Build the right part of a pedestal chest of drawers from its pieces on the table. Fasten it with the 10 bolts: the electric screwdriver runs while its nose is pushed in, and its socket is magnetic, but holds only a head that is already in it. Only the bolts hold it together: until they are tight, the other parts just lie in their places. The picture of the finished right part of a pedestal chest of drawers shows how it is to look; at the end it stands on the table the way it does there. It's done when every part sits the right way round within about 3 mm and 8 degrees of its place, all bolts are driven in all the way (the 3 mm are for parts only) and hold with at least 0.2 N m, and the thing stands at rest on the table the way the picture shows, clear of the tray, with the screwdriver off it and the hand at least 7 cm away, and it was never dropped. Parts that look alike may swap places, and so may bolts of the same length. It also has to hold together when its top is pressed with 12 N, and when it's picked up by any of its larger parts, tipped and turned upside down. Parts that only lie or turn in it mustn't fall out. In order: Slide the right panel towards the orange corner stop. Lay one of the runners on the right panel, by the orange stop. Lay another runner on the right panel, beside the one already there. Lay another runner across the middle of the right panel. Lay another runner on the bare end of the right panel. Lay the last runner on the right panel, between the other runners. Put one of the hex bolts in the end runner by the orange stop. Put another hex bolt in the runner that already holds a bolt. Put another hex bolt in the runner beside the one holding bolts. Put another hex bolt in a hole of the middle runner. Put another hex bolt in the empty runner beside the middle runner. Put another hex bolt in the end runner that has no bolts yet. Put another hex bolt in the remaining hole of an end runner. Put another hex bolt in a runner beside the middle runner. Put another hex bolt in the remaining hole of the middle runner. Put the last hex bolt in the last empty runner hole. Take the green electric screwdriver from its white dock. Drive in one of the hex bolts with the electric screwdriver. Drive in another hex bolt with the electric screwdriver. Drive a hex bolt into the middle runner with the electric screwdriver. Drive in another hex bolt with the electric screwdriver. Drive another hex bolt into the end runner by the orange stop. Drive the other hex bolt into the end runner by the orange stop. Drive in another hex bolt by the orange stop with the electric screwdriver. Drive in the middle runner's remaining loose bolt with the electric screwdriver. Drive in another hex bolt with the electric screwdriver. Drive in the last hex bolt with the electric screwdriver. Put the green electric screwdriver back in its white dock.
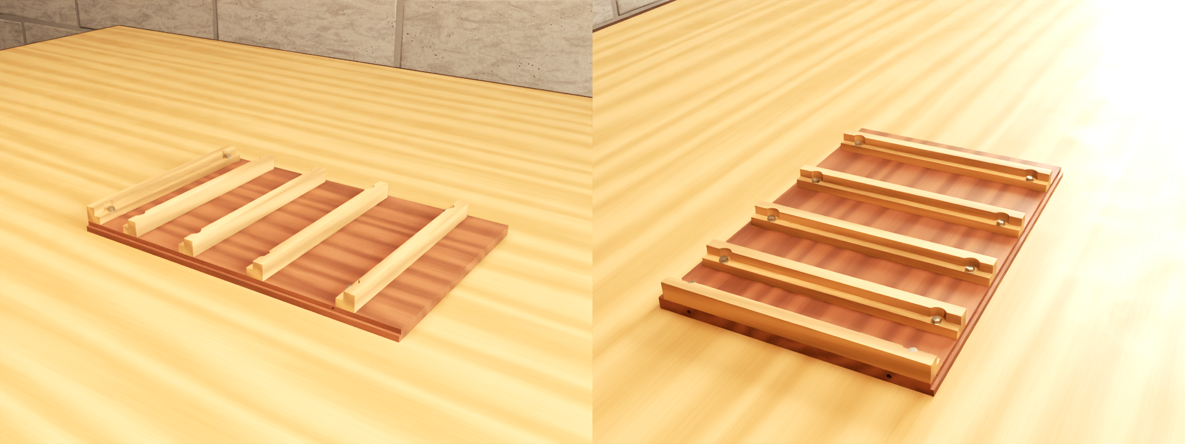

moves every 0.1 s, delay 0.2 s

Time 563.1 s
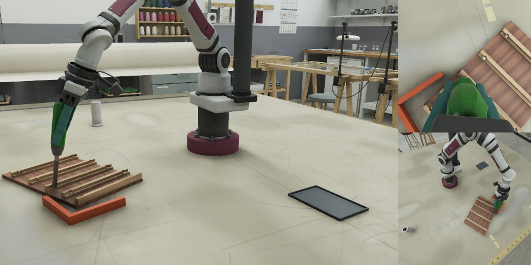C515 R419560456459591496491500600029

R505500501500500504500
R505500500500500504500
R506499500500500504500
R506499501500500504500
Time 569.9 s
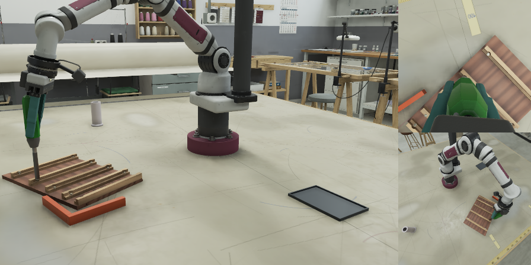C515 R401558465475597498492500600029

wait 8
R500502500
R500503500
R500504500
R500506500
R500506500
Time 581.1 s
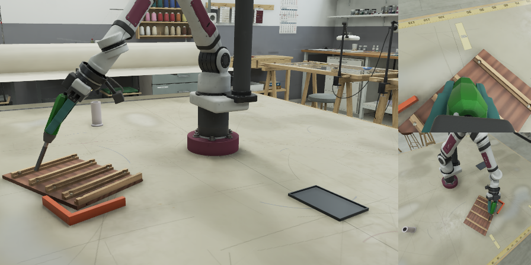C515 R409555470438579496492499600029

R475495515500500497500
R484498509
R493499504
R498500501
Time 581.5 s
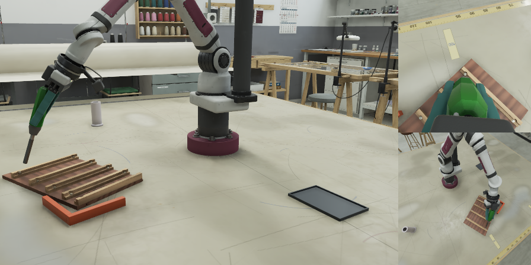C515 R397553478444583496492500600029

hold
R500499500
hold
hold
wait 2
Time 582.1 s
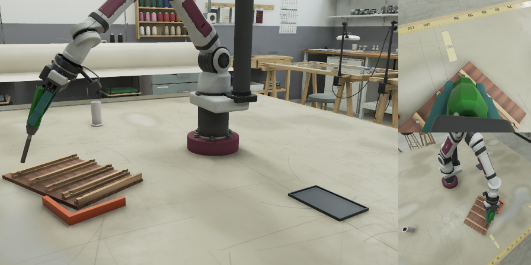C515 R396553478444582496492500600029

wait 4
R500501499
R499503499
R498506499
R497509499
R497510499
R497509500
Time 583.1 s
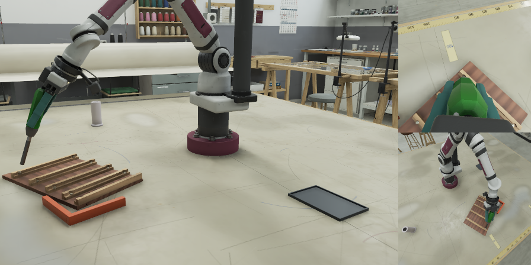C515 R396555478444582496492500600029

R498506500
R498502499
R498500499500500499500
R498499499500500498500
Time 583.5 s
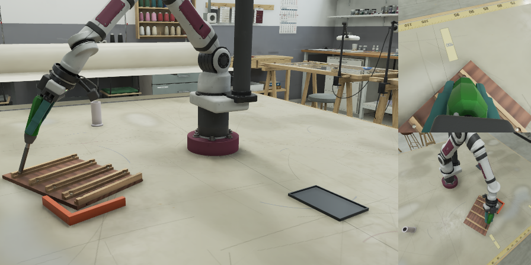C515 R394559477444582496492500600029

R496498499500500497500
R495498499500500496500
R495498499500500495500
R494498499500500495500
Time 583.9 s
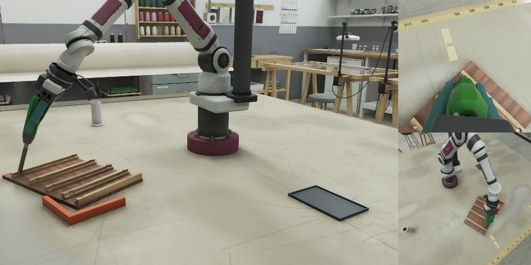C515 R393559477447585496493500600029

R493498499500500494500
R494498500500500494500
R493499500500500494500
R493499500500500494500
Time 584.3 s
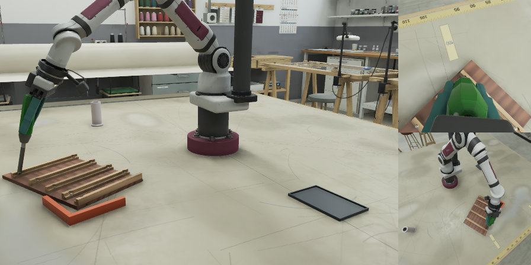C515 R390558477455589497493500600029

R493499499500500494500
R494499499500500494500
R493499499500500494500
R493499500500500495500
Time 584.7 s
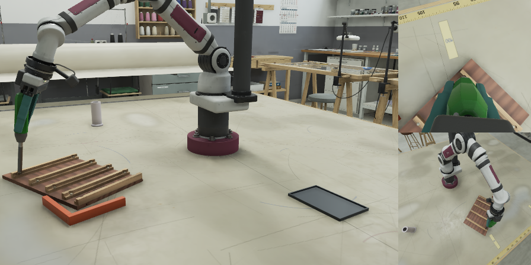C515 R388558477464593498493500600029

R494500501500500495500
R495500500500500495500
R497500500500500497500
R498500500500500499500
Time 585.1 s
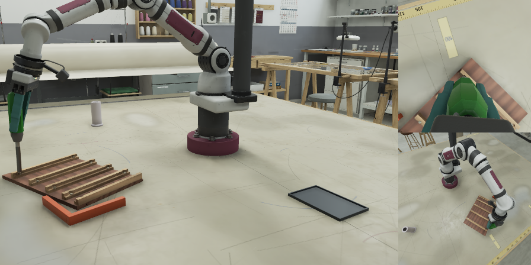C515 R385558477472596498493500600029

hold
hold
hold
hold
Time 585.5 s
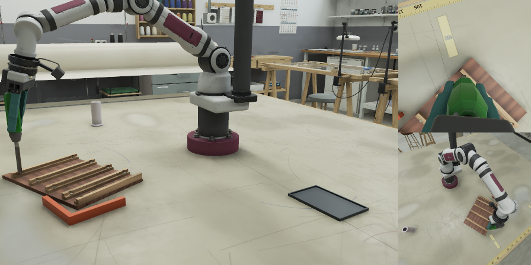C515 R384558477475597498493500600029

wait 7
R499501500
R499502500
R500503500
R500505500
R500506500
R501506500
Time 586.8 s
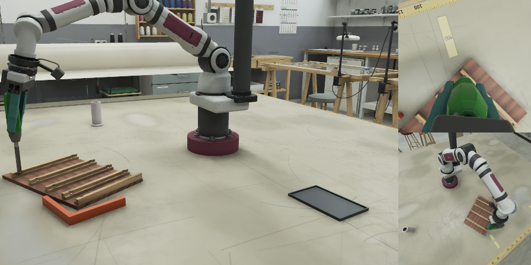C515 R384558477475597498493500600029

R501506500
hold
hold
R501504500
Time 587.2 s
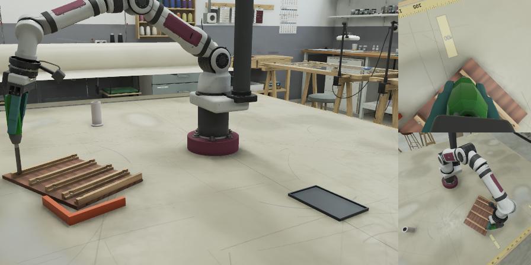C515 R384559477475597499493500600029

hold
R500504500
hold
hold
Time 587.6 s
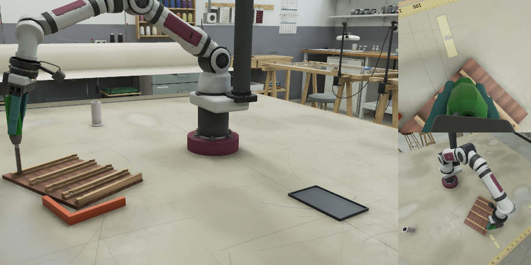C515 R384559477474597498493500600029

hold
R501504500
hold
R501504501500500499500
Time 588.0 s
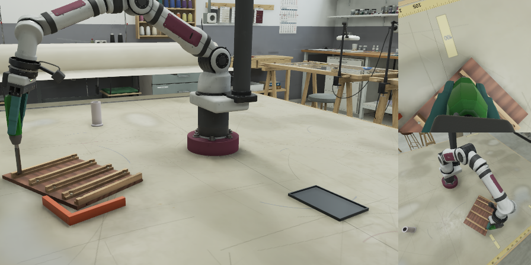C515 R384559477475597498493500600029

hold
hold
hold
hold
